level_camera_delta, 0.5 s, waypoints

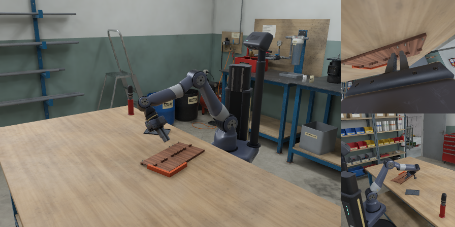R -21 605 1481, 54 74 -40, 62 -3 79, 11. Base. Camera 660, 0 30 95, 100 0 0

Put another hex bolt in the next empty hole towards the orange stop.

R498479574553533496500 B500500500
